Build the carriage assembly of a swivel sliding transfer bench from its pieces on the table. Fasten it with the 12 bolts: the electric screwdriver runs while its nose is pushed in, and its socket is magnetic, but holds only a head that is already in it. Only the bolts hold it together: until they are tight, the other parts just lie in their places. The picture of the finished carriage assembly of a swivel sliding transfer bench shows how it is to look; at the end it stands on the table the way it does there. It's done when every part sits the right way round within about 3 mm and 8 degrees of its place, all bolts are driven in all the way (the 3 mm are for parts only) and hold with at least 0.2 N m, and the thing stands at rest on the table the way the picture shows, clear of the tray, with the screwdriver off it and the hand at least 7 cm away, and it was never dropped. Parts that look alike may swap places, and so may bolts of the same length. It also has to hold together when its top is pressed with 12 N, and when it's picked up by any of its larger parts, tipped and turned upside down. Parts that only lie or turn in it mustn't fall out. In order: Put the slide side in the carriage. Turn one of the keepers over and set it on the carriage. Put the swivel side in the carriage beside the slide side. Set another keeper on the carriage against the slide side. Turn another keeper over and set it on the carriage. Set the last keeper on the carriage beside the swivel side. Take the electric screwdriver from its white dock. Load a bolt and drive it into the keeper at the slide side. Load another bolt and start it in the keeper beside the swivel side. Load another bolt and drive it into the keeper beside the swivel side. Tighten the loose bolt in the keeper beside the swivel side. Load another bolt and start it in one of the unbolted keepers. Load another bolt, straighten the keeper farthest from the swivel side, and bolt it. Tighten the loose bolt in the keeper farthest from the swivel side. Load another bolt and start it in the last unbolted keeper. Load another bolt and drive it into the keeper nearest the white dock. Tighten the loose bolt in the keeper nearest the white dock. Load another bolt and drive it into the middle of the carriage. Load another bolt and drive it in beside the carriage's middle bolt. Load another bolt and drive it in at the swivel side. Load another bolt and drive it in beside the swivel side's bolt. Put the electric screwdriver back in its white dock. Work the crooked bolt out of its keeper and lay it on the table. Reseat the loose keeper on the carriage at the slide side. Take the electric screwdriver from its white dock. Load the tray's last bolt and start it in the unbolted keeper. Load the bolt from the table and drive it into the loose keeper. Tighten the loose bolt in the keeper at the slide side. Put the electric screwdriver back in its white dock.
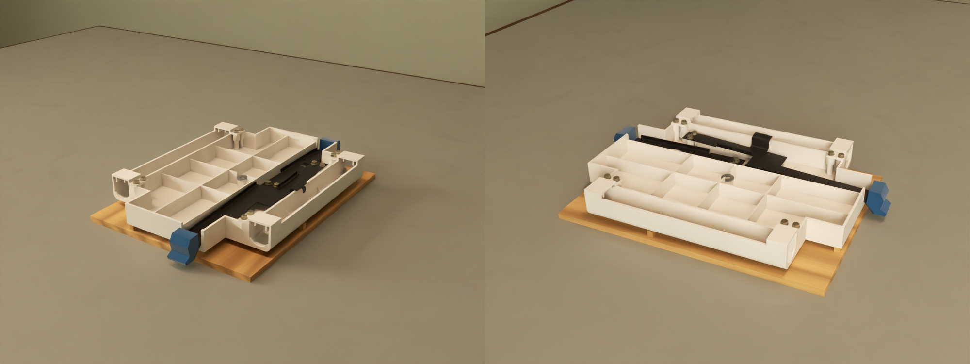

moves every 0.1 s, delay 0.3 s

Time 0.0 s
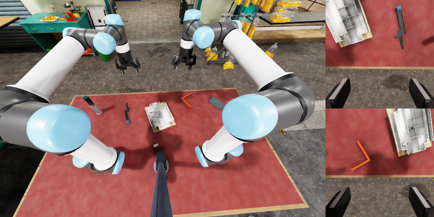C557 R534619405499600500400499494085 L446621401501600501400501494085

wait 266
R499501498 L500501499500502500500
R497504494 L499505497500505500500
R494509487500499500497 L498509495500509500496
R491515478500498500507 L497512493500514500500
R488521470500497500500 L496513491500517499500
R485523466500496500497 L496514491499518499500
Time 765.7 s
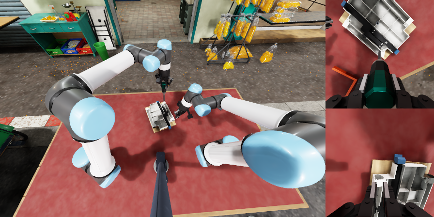C557 R533689357472595489421471446009 L506645395500600497411501545033

R536504523504482500500 L547491485
R535503522504482500500 L544492485
R535502522505481499500 L535494487
R535502522505482499500 L523496492
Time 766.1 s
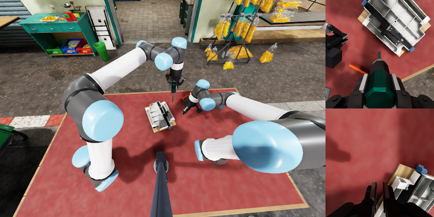C557 R548690366475596488439474425009 L526641388499600497411501545033

R536503522504482500500 L513497497
R534502520504482500500
R534503520504482500500 L500499500
R534503521504482500500
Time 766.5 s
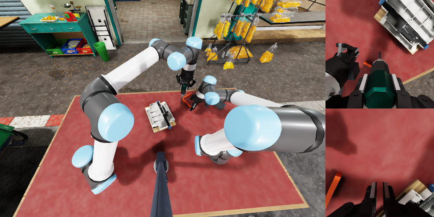C557 R564691376478597488462480410009 L539639383499600497411501545033

R534504521504482500500
R535505520503482499500
R536504520503482499500
R535504519503482500500
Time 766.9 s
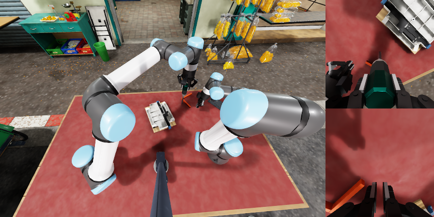C557 R579693385480597488489486402009 L540639383500600497411501545033

R535504519504482500500
R535504521503482500500
R535504521503482500500
R537503521503481500500
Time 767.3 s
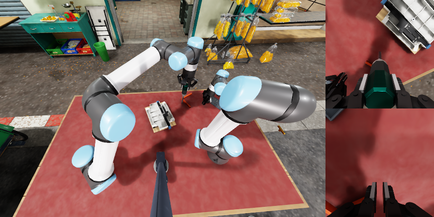C557 R595695393483598488517491402009 L540639383500600497411501545033

R536502521503481500500
R535503521503482500500
R534503521503482500500
R532503521503482500500
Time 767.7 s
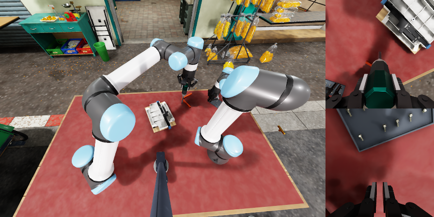C557 R611696402485598488544495410009 L540639383500600497411501545033

R526510518503485500500
R516521511502491500500
R508525505501496499500
R503521502501498499500
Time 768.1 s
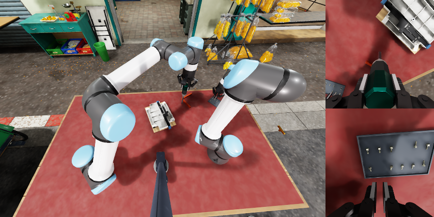C557 R625698411488599488566499425009 L540639383500600497411501545033

R500511501
R499504500
hold
hold
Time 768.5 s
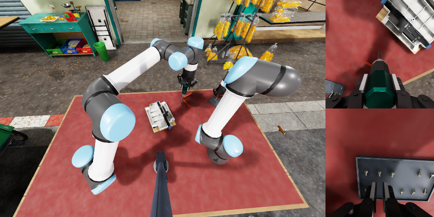C557 R629707414489599489571500430009 L540639383500600497411501545033

hold
hold
hold
hold
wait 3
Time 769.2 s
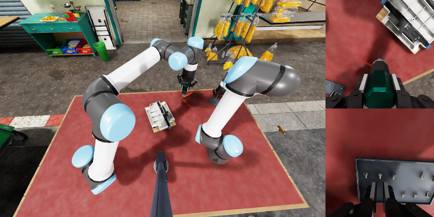C557 R628707414489599489571500430009 L540639383500600497411501545033

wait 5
R500501500
R501503500500498501500
R502505501500497501500
R502506501
R501506501500499500500
R500505500
R500503500
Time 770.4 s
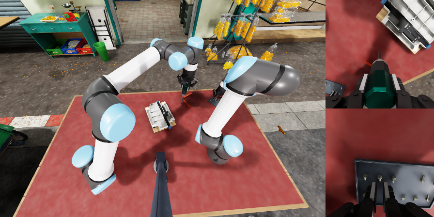C557 R629709414489599489573501432009 L540639383500600497411501545033

R500503500
R500504500
hold
R500505500500500500495
R500504500500500500495
R499503500500500501494
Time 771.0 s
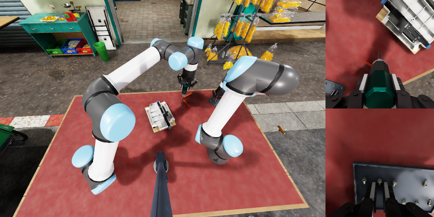C557 R629711414489599489573501432009 L540639383500600497411501545033

R499501500
hold
R499504499
hold
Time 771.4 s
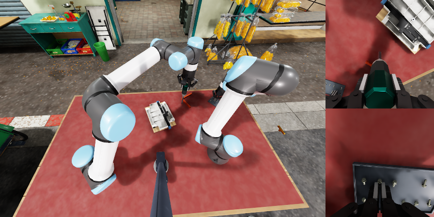C557 R629711414489599489573501432002 L540639383500600497411501545033

hold
hold
hold
hold
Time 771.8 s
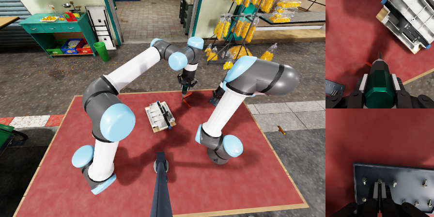C557 R629711414489599489573501432002 L540639383500600497411501545033

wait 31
R499501499
R499495500
R499485500499501500500
R497472499498503499500
R494469498497506499500
R488475497494510499500
R484486496492514499500
